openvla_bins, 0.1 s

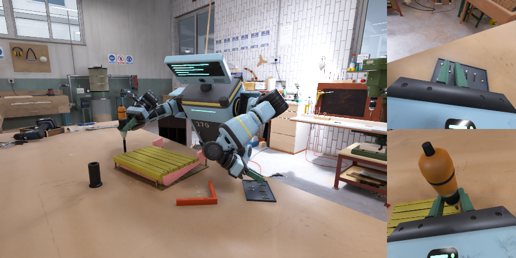R -318 -4 990, -49 70 -52, -80 -13 59, 35. L 248 183 822, 87 50 6, -6 22 -97, 13. Base. Camera 1153, 0 -98 -22

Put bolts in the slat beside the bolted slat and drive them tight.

128 126 127 128 128 128 0 128 128 128 128 128 128 30 128 128 128
